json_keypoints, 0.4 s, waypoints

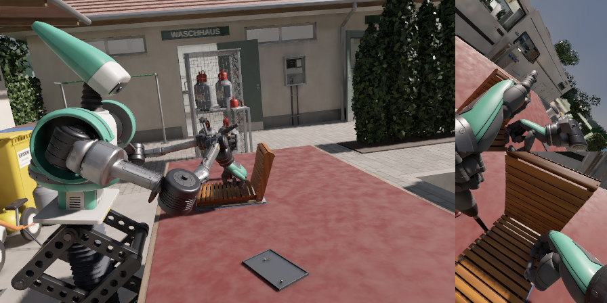R 502 120 68, -27 36 -89, 96 7 -26, 1, tips 17 36 106, 19 58 108, 7 44 74, -10 41 65, -21 39 60. L 518 200 238, -1 -100 3, -100 1 -6, 0, tips 67 -94 79, 22 -46 79, 5 -41 77, -11 -39 75, -29 -45 77. Base. Camera 358 -1040 481, 12 97 -22, 99 -14 -9
{"right": {"points": [533.9, 76.6, 175.3, 491.7, 118.9, 70.7, 511.5, 120.3, 65.3], "thumb": [17.2, 35.5, 106.2], "index": [18.6, 58.4, 108.1], "middle": [6.5, 43.8, 73.7], "ring": [-9.5, 40.7, 65.5], "little": [-21.3, 39.1, 59.8]}, "left": {"points": [519.2, 320.3, 233.5, 508.1, 200.4, 236.9, 528.0, 200.3, 238.2], "thumb": [66.9, -94.4, 79.3], "index": [21.9, -45.5, 79.2], "middle": [4.8, -41.4, 77.2], "ring": [-11.4, -38.8, 75.5], "little": [-28.6, -45.0, 76.8]}, "base": [0.0, 0.0, 0.000]}

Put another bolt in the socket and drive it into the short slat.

{"right": {"points": [533.9, 76.8, 174.7, 491.8, 119.1, 70.1, 511.4, 120.5, 64.8], "thumb": [17.3, 36.2, 106.5], "index": [17.8, 57.9, 107.9], "middle": [6.5, 43.9, 73.0], "little": [-21.4, 39.3, 59.7]}, "left": {"points": [519.3, 320.8, 236.9, 508.2, 200.9, 240.0, 528.2, 200.7, 241.2], "thumb": [65.2, -95.5, 78.9], "index": [22.2, -45.8, 74.8], "middle": [4.9, -41.7, 72.5], "ring": [-11.5, -39.8, 72.1], "little": [-28.7, -44.5, 75.4]}, "base": [-0.1, -0.1, 0.000]}
